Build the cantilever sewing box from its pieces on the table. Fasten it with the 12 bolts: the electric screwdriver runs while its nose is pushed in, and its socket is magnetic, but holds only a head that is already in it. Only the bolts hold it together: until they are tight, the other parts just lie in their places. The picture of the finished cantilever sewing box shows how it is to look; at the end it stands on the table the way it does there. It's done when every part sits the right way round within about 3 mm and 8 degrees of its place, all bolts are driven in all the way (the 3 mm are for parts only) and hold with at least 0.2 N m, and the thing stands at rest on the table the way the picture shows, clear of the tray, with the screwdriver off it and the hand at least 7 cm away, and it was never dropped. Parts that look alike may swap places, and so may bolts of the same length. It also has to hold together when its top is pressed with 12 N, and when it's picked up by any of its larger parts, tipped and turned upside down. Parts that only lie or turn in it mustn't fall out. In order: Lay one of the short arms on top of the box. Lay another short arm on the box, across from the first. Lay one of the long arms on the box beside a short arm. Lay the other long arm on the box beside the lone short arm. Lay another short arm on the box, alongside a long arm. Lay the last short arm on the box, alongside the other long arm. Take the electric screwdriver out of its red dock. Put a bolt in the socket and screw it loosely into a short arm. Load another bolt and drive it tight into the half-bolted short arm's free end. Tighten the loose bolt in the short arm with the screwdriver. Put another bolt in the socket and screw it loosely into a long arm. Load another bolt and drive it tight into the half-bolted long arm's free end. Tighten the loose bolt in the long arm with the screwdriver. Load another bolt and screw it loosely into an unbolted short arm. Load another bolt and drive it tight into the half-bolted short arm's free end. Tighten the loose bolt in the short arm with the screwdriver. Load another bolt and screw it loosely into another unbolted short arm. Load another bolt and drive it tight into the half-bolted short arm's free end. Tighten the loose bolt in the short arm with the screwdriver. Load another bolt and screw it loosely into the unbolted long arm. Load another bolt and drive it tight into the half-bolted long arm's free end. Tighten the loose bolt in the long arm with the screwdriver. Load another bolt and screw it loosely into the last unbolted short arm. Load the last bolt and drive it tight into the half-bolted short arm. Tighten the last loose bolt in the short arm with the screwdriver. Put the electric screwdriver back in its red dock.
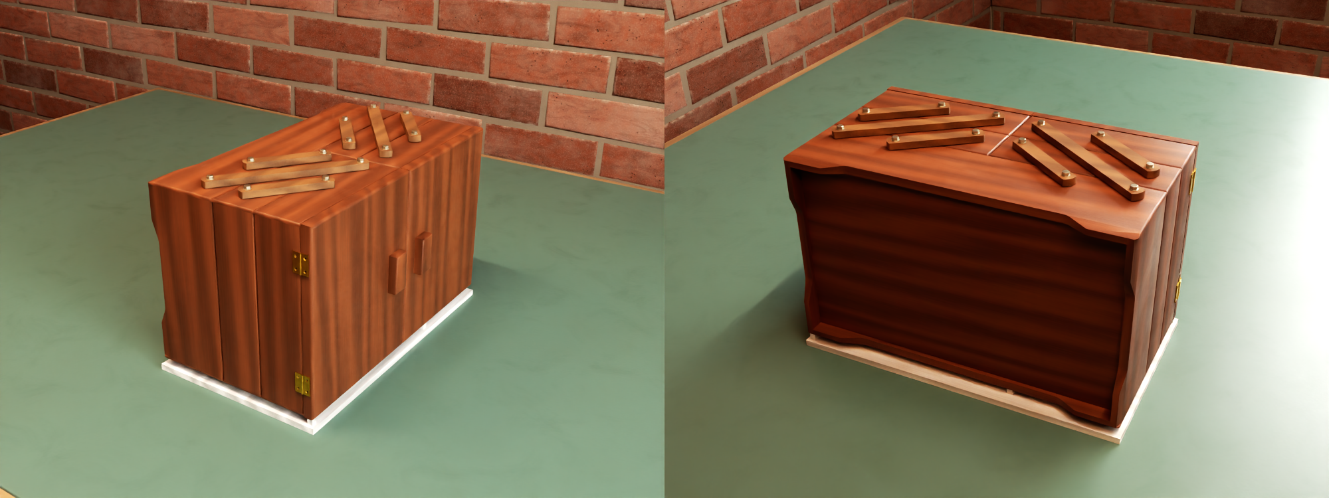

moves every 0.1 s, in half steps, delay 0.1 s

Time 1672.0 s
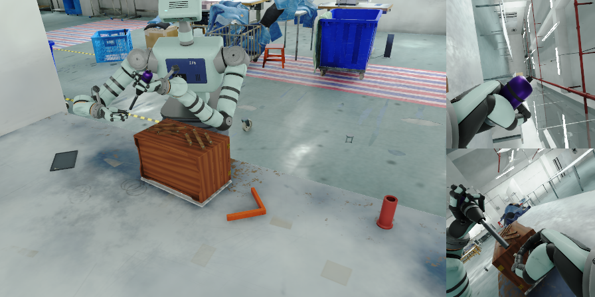C530 R401636558595516528526510404000t515534589i516545591m505538553e338653636 L414592546420440491507475597000t511462596i517473598m505463569e491666603

Li503517487
hold
hold
Li504519485
Li504519484
hold
hold
Li504518485
Li504517486
hold
hold
hold
Li503517487
hold
hold
Li504519485
Li504519484
hold
hold
Li504518485
Li504517486
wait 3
Li503517487
hold
hold
Li504519485
Li504519484
hold
hold
Li504518485
L500496502i504517486
L498500502
L498504504
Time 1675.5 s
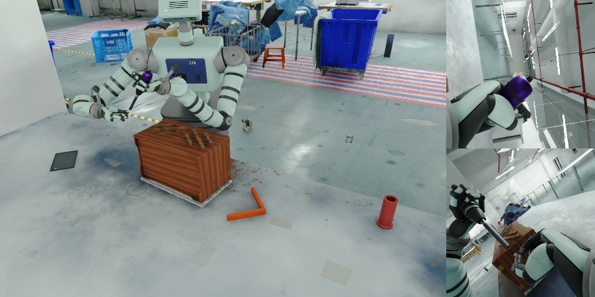C530 R401636558595516528526510404000t515534589i516545591m505538553e338653636 L413592546420440491507475597000t511462597i517474597m505463569e491666604

L498506504e506502500
L498504504i503517487
L498502504
hold
Li504519485
